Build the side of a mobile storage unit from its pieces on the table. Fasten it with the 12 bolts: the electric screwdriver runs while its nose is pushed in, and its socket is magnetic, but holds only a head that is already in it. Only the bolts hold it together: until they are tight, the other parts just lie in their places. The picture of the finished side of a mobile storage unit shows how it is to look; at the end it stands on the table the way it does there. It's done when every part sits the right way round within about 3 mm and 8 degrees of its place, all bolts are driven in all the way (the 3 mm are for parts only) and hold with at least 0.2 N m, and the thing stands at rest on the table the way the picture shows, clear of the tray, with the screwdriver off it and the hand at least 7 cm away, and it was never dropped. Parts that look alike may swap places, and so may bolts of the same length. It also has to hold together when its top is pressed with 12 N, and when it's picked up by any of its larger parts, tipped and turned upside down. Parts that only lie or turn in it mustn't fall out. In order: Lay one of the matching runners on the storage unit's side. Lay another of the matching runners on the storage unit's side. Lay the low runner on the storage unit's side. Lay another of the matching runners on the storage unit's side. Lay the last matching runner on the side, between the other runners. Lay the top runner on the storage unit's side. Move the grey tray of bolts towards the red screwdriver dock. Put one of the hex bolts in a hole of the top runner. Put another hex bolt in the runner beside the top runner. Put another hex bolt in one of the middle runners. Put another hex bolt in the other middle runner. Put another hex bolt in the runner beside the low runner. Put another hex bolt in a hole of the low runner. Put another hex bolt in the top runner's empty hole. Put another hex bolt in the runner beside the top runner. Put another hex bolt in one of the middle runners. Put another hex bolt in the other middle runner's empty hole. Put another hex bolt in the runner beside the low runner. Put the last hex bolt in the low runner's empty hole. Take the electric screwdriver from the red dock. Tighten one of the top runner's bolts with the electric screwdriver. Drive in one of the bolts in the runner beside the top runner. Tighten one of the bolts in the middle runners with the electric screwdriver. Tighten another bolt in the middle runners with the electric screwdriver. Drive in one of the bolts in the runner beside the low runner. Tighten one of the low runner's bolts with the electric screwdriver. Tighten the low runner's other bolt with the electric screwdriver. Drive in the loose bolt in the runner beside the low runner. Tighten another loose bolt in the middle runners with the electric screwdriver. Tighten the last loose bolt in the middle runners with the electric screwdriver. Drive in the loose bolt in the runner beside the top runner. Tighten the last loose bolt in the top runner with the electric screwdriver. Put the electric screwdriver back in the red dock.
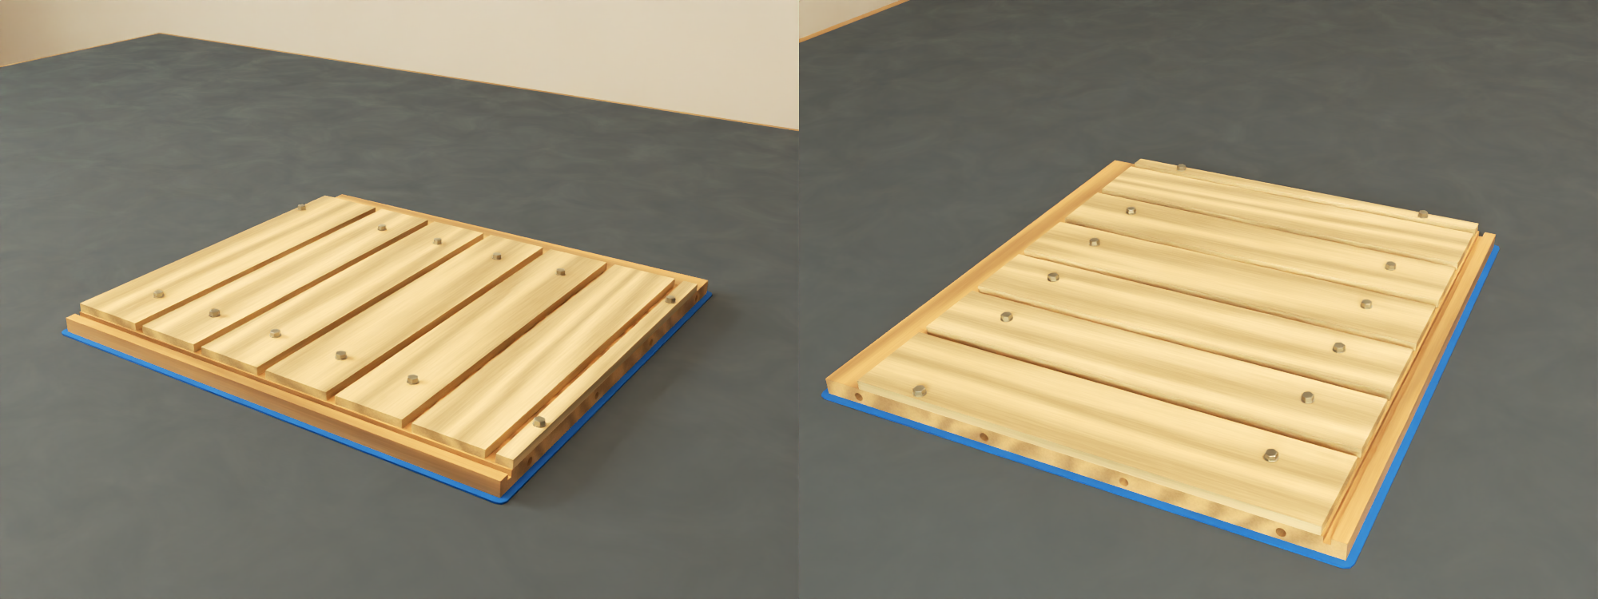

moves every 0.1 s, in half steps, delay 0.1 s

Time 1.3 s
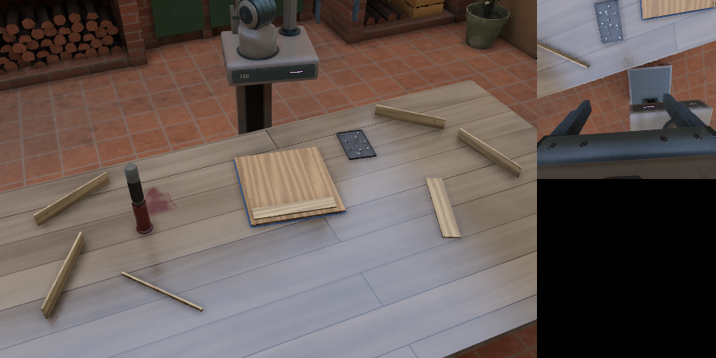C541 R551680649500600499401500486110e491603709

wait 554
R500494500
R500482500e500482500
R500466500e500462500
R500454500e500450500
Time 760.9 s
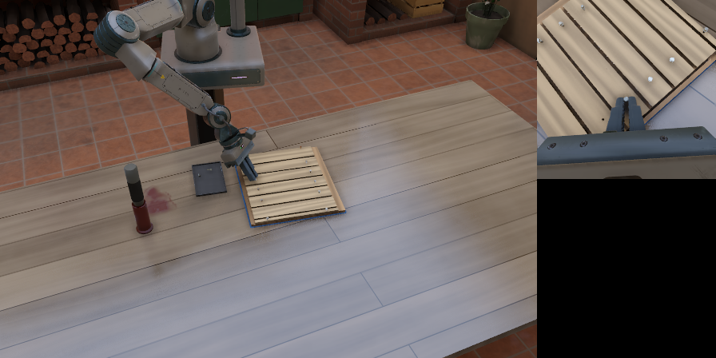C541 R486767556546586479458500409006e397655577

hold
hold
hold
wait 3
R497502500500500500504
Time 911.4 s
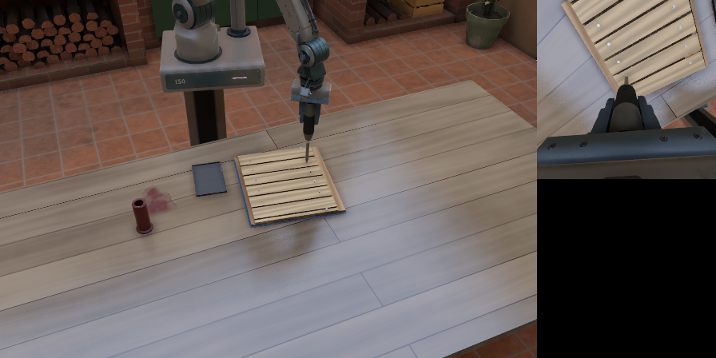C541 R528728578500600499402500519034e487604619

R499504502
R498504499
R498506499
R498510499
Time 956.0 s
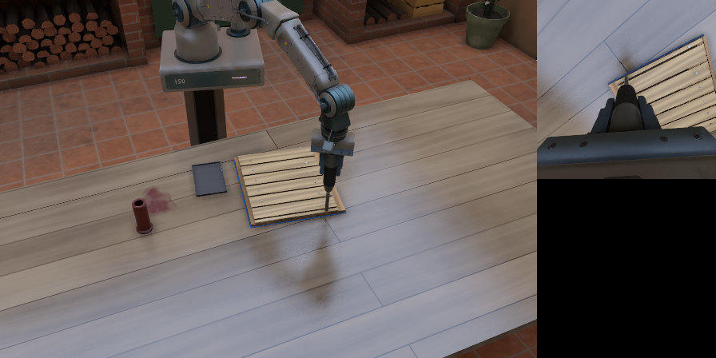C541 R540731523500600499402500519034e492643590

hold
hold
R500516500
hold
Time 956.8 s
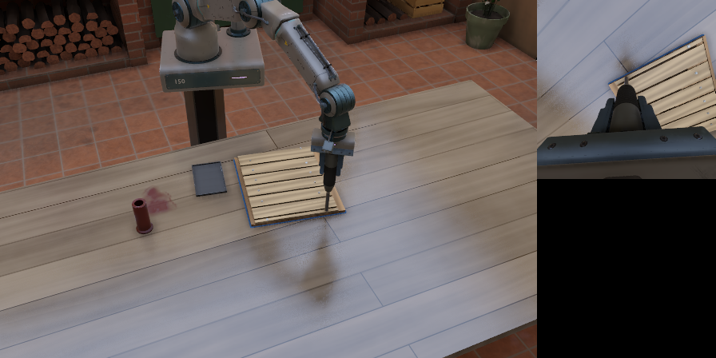C541 R540731523500600498402500519034e493643590

hold
hold
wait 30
R500512500
R500506500
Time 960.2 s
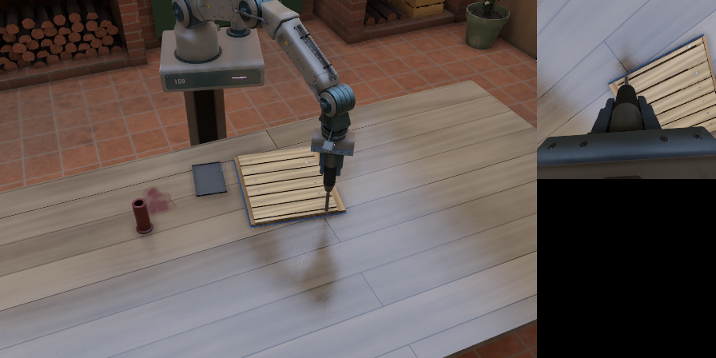C541 R540731523500600498402500519034e493643590

R498494499
R494478498
R482460497
R468434497
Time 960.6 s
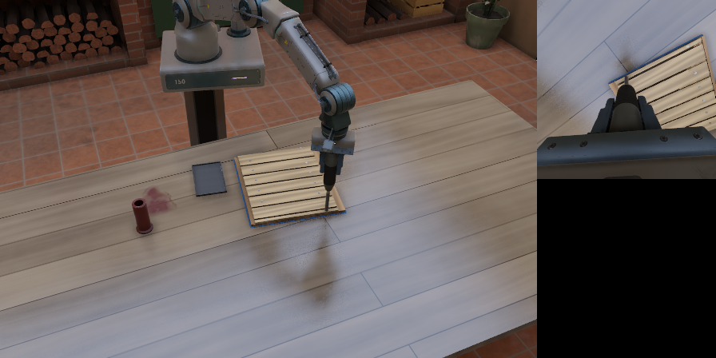C541 R539729523500600499402500519034e491639590

R452426496
R439428494
R426434495
R416444495
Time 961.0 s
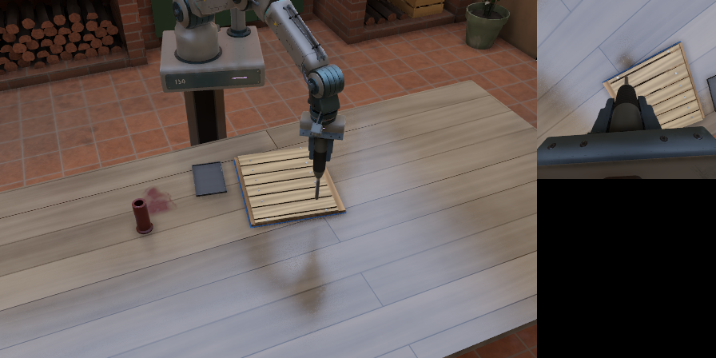C541 R528714521500600499402500519034e483625593

R406454495
R400464493
R398476490
R397486487
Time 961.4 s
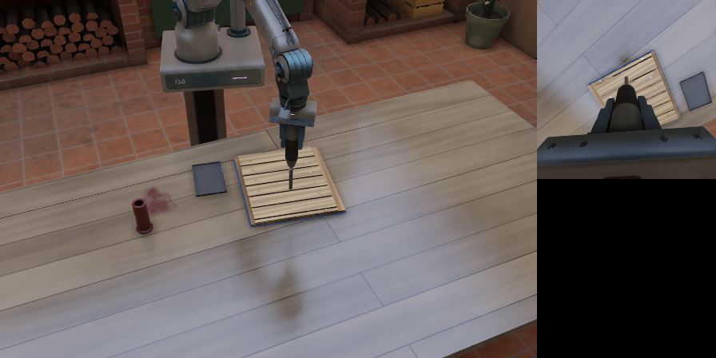C541 R507705520500600499402500519034e472614594

R393490489
R391488492
R393492493
R396498491
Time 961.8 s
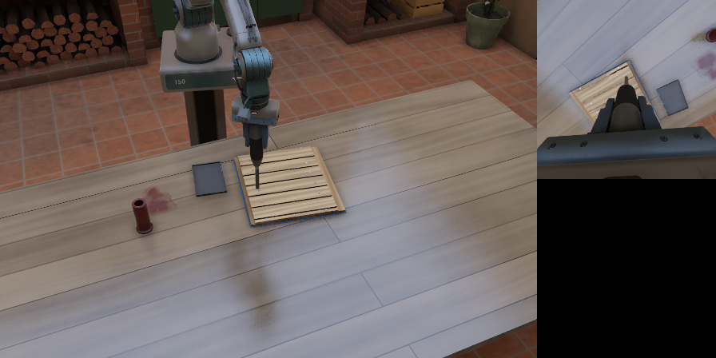C541 R484703518500600499402500519034e460609595

R398500492
R398498492
R396498491
R393500489
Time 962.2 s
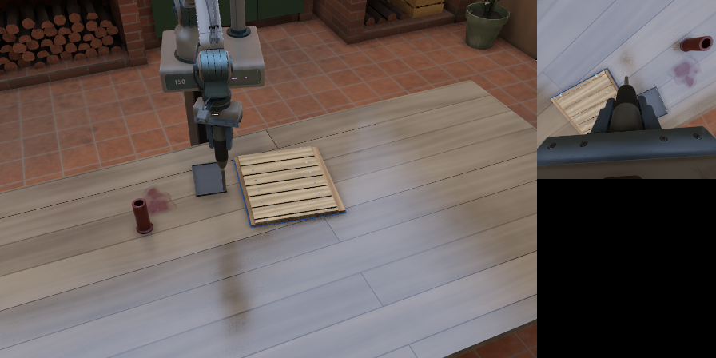C541 R461703516500600499402500519034e450607594

R393500489
R396498488
R397496487
R397496487
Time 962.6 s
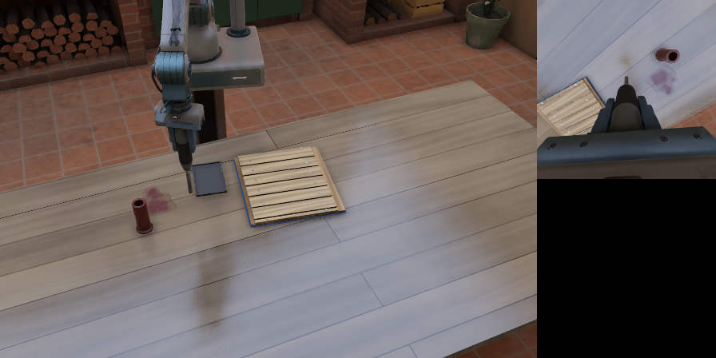C541 R438704513500600499402500519034e440608592

R398496485
R401496485
R415500489
R433504495
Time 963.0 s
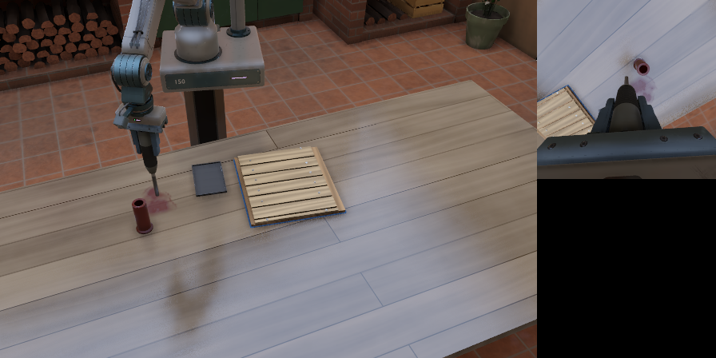C541 R417703510500600499402500519034e430611589

R458506497
R478508500
R493506500
hold
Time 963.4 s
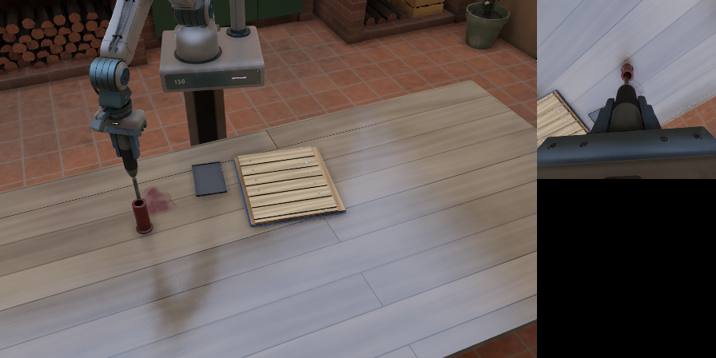C541 R408705509500600499402500519034e427613588

hold
hold
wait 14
R500502500
R499508502
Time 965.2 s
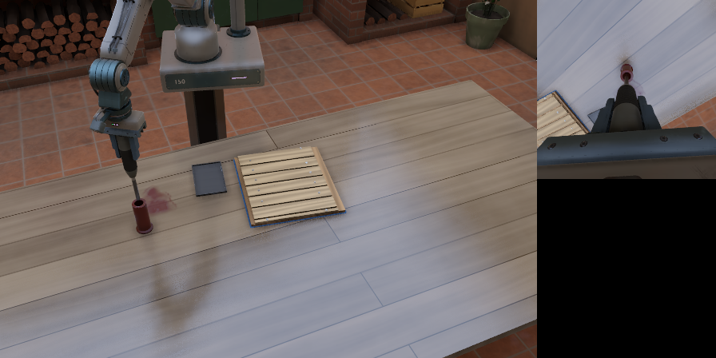C541 R408706509499600499402500519034e427613588

R499520502
R497534500
R498550499
R498556499
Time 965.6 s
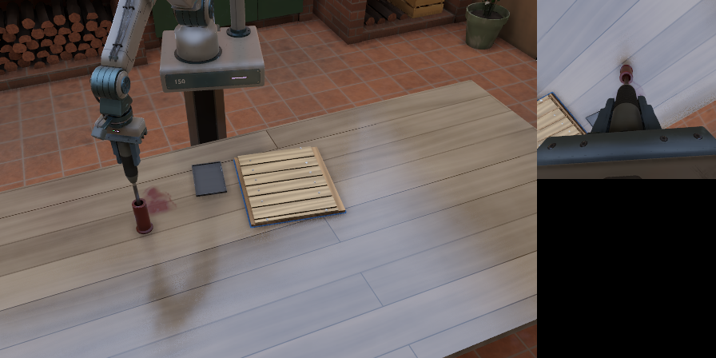C541 R408714509499600499402500519034e427616586

R499556502
R499556504
R499554502
R500546497
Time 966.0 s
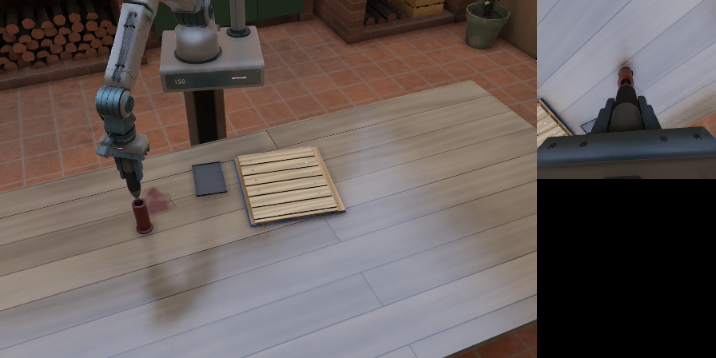C541 R408727509499600499402500519034e426621582

R501534498
R502520501
R502510501
R500504500
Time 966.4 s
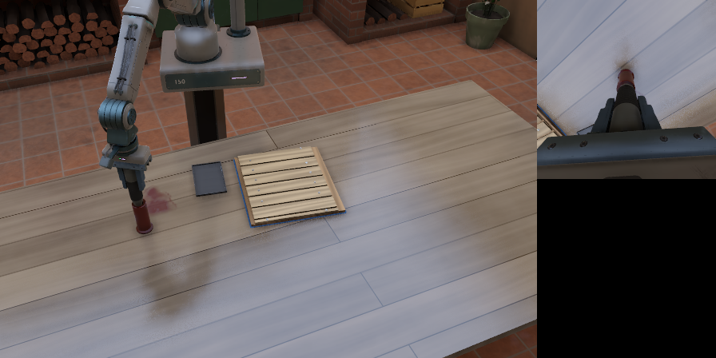C541 R408732509500600499402500519034e425625580

R500502500
R499502502
hold
hold
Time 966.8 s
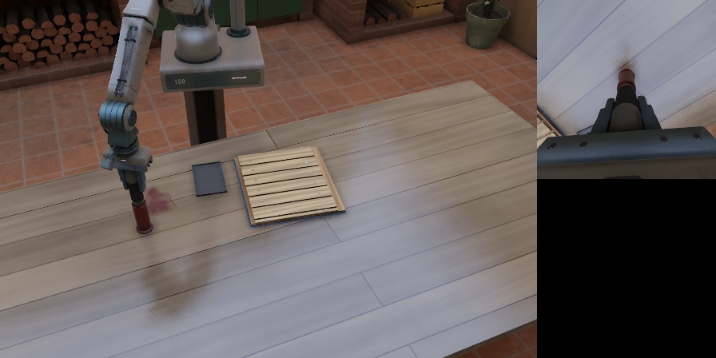C541 R408733509500600499402500519034e425625580

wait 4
R498500499499500502520
hold
hold
R502500501
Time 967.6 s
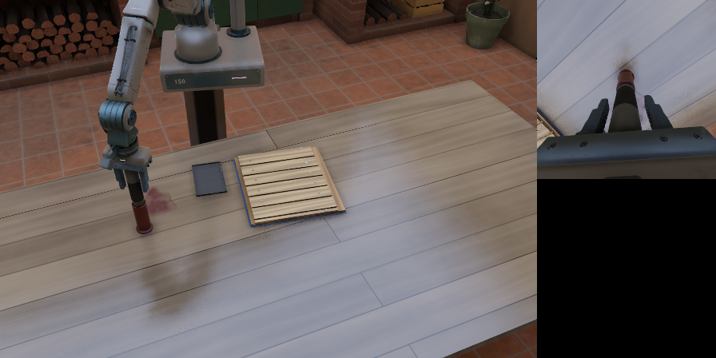C541 R408733509499600498402500519054e425625580

hold
R502496501
R502494501
R502482501
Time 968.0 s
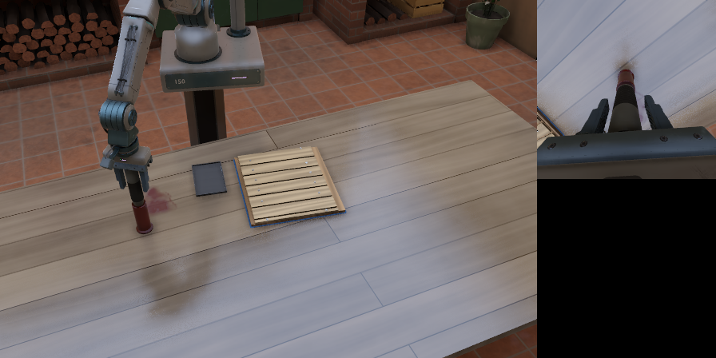C541 R408733509499600498402500519054e426624580

R500470500
R500452500
R499436502
R496426502
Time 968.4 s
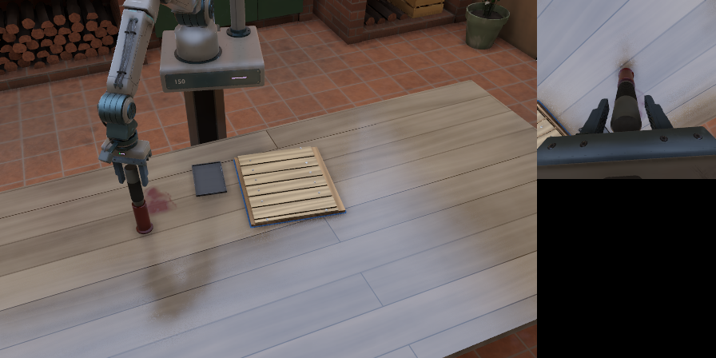C541 R408724509499600498402500519054e426619583

R494426501
R497432500
R500442500
R500460500
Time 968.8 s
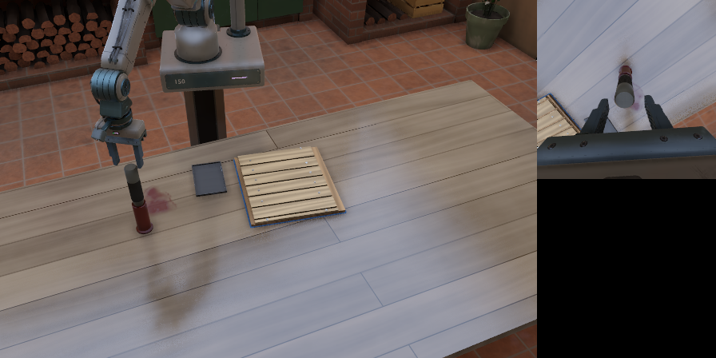C541 R407709510499600498402500519054e427613588

R498478499
hold
R500498500
hold
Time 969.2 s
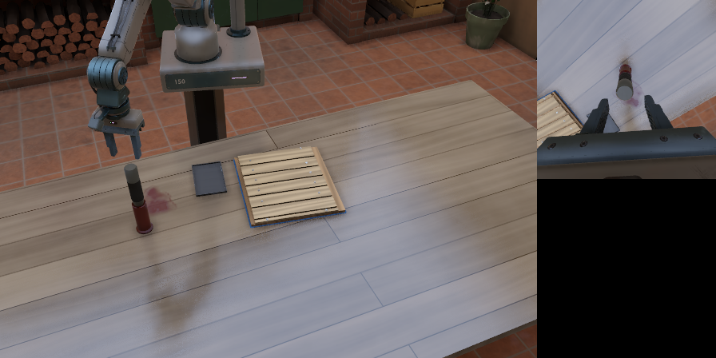C541 R407705509499600498402500519054e427612589

hold
hold
hold
hold
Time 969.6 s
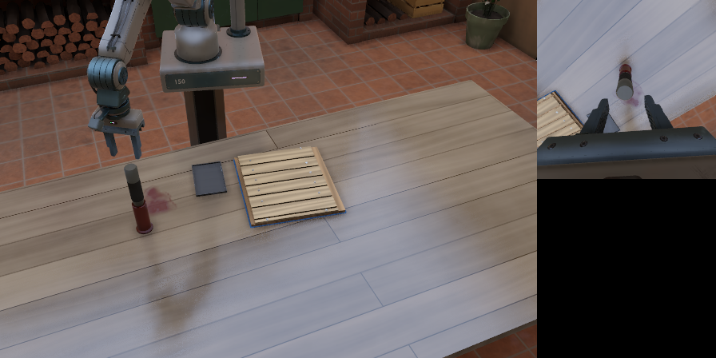C541 R407705509499600498402500519054e427612589

hold
hold
hold
hold
